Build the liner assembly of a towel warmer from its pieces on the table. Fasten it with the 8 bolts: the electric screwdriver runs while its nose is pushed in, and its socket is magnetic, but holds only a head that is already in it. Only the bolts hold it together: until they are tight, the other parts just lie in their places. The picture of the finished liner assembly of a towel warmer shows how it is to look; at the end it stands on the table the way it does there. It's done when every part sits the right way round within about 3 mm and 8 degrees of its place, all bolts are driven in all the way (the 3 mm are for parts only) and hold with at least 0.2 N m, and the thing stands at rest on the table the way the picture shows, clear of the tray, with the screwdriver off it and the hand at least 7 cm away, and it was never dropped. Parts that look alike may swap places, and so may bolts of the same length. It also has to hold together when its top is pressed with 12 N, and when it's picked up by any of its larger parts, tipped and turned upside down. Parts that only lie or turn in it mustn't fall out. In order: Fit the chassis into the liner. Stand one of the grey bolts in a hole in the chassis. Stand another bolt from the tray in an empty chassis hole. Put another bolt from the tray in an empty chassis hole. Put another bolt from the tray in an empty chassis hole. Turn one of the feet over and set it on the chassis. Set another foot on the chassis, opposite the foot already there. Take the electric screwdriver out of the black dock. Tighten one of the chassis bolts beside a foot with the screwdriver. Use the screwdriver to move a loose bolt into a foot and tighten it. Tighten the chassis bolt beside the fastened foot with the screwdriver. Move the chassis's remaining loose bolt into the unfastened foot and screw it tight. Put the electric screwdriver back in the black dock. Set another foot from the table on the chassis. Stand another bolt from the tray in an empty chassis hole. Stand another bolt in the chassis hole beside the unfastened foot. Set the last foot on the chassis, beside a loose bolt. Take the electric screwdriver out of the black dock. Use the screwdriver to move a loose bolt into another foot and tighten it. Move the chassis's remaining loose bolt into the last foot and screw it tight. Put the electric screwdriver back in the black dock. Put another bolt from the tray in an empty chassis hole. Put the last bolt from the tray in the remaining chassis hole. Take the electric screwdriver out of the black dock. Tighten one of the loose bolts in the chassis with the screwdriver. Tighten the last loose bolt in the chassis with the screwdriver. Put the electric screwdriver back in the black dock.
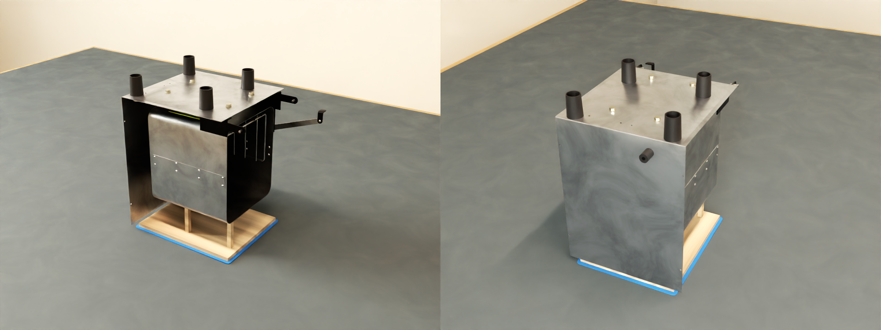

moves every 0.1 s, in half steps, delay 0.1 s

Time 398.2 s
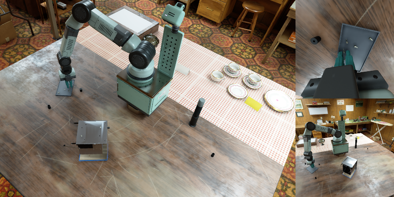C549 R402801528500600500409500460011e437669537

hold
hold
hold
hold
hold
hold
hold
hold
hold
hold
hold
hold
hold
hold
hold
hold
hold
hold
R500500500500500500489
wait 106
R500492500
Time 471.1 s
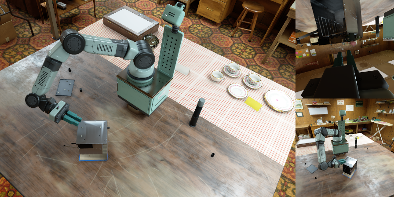C549 R443745420591525466535502594016e432675482

R474514556514502512500
R474530569517504516500
R472540583519508517500
R471542587521508519500
R469542592521508521500
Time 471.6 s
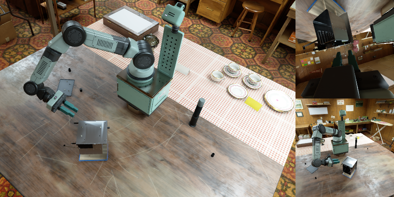C549 R436750436585540466539494592022e433669490

R467542592521508521500
R467544592521510521500
R469542590519510521500
R468544594519512521500
R469544592519512521500
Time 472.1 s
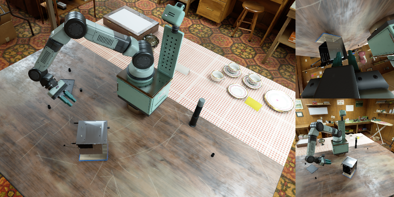C549 R426761461572562469549485586022e434663497

R469542590517512522500
R467542590517512522500
R465542592517514522500
R467540590517514520500e501500536
R467540592515514522500
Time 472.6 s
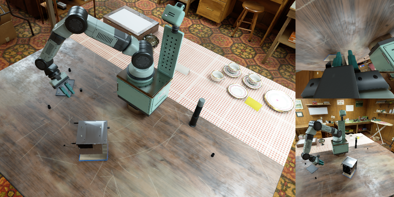C549 R417773486554579472563484576022e435662505

R466540594515516522500
R465540592515516522500
R465540590513516522500
R467538590513516522500
R467538590511516523500
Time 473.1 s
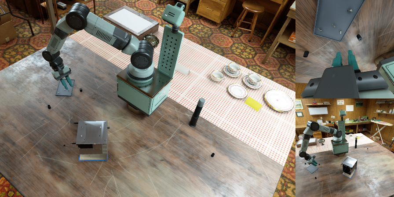C549 R407784511533592478576488564022e434664516

R470534581509516521500
R474528571509514519500
R478522556508510515500
R484516539505506509500
R490510526503504508500
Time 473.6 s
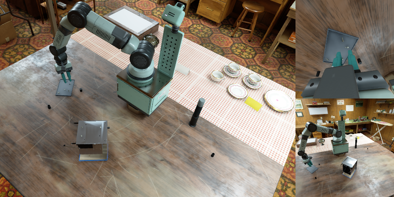C549 R399793532513598483585498552022e434668526

R494506513
R499502504500502502500
hold
hold
hold
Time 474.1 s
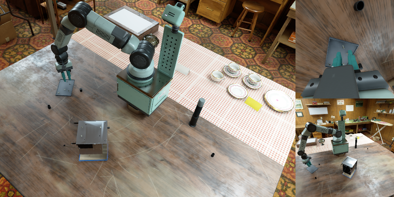C549 R398794536509598484587500550022e434669528

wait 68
R500500500500500500489
R498506500
R498514498
R500520498
R500522498
R500518500
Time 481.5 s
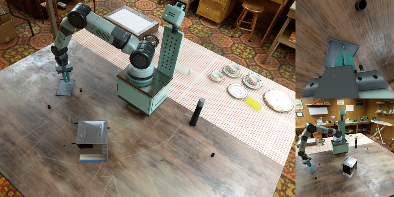C549 R398797535509598484587500550011e433671528

R500512500
R500508500
hold
hold
hold
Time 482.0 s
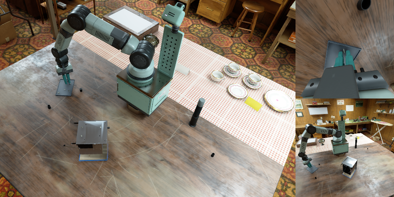C549 R397800535509598484587500550011e432673529

hold
hold
hold
hold
hold
hold
hold
hold
hold
hold
hold
hold
hold
hold
hold
hold
hold
hold
hold
hold
hold
hold
hold
R500500500500498500489
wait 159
R500492500
R500478500
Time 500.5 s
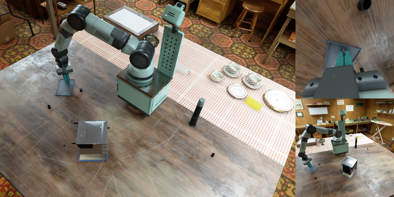C549 R397800535510598484586500551006e432673529

R502464498500498500500
R503454491502492502500
R505446479509482503500
R508442462513468506500
R512440448519456507500
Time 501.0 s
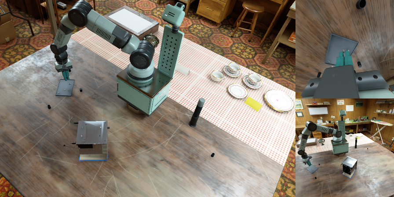C549 R398790533509599487583500556006e435664524

R515438441523448507500
R516432435525442504500
R518432435526440500500
R518432435526442498500
R517432437528444496500
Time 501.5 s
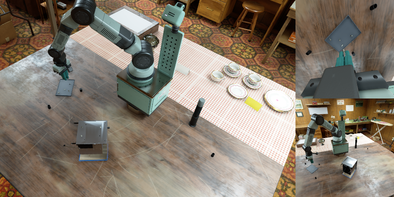C549 R403772517504599511545488588006e446647500

R516434433527442494500
R518440435527444492500
R522444432527444492500
R524448432527442492500e561476446
R526454433527444490500
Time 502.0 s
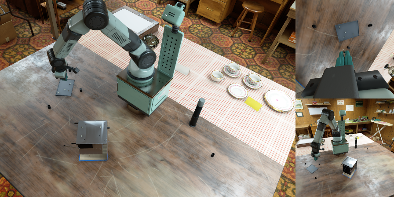C549 R408755499495593536493464593006e463637478

R528460431527446490500
R530468431529448490500
R532472428529448490500
R534478430529448490500
R534482428529448492500
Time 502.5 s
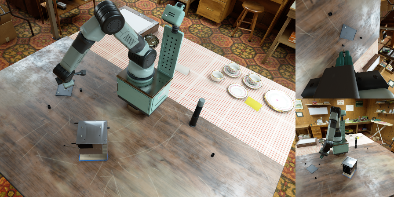C549 R416744480480582553447445565006e478633466

R536486430531450491500
R538492432531454491500
R540494429533454493500
R540494429535454493500
R540496433535456493500
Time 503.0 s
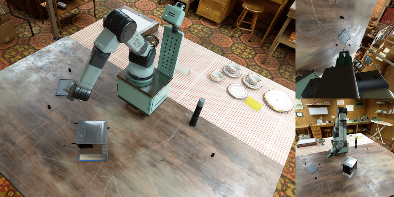C549 R427741461458567561423438515006e489635455

R542498433537458492500
R544500433537460492500
R544502433536462495500
R544502433538460496500
R545504437538462496500
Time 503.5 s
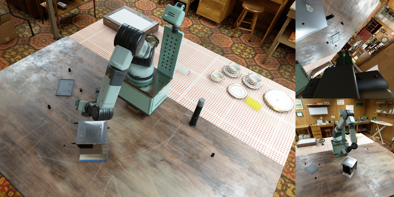C549 R439740442437549560424447463006e499642443

R547506438536466497500
R547508438536466499500
R549508438537468503500
R550506440537468505500
R550506442539470504500
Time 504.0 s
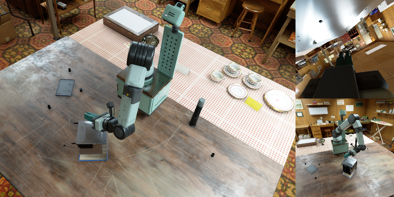C549 R453742425419530550442468425006e511652433

R548508444539474506500
R545508449535478507500
R540510456531482507500
R529516467523488507500
R517526481515494504500
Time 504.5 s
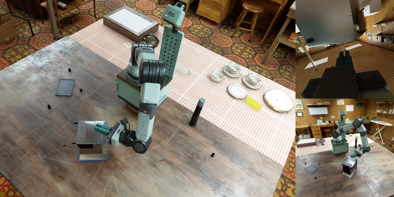C549 R466744411407509536463495407006e523665425

R507528491508496501500
R502520498
R500510500
hold
hold
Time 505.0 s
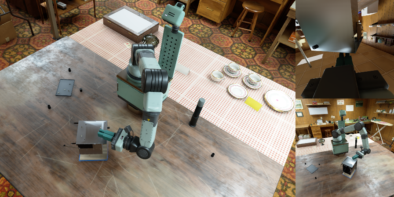C549 R468749408406505534466502406006e525672422

hold
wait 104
R500502500e493504497
R500508500500500502500
R500512500502500502500
R502510500
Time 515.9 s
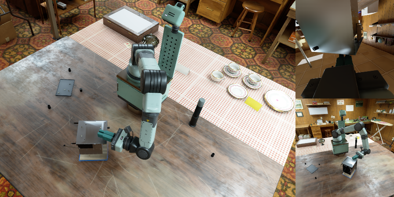C549 R468750408406504534466502406006e524673422

R500506500
hold
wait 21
R500502500
R500504500500500498500
R500504500
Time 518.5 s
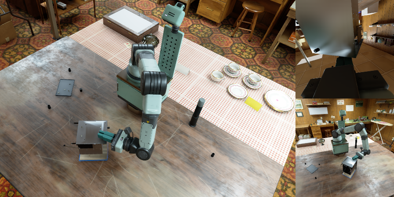C549 R468751408406504534466502406006e524674421

R500504500
hold
hold
hold
hold
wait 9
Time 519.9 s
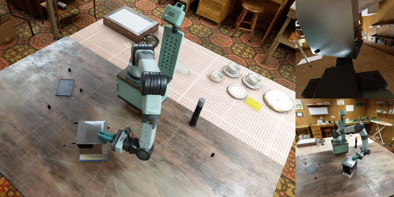C549 R468752408406505534466503406006e524675421

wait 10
R500500498502500498500
hold
hold
hold
hold
hold
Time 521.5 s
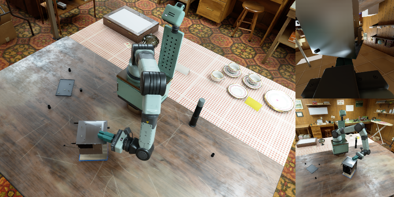C549 R468752408406505534466504406006e524674421

hold
hold
hold
hold
hold
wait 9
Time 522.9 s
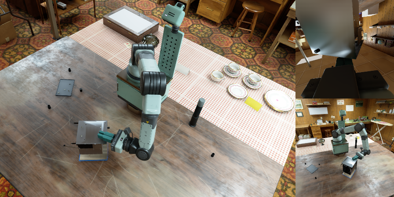C549 R468752408406505534466504406006e524674421

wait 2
R500500500500500500509
hold
R500500500500500500514
R500500500500500500503
R500500500500500500496
